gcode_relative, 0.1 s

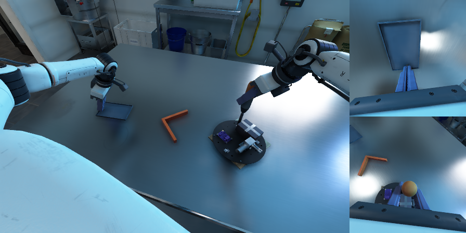R 669 71 916, 23 40 -88, 87 -50 0, 34. L 414 641 779, -17 37 -91, -90 -44 -1, 2. Base. Head 33 48. Camera 136 43 1324, 57 37 -74, 54 -84 0

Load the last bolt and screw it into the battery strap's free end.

T1 G91 G1 X0.0 Y0.0 Z0.0 A0.0 B0.0 C0.0 S0.0
T2 G91 G1 X-0.3 Y-0.1 Z-0.9 A0.1 B-0.1 C0.0 S5.3
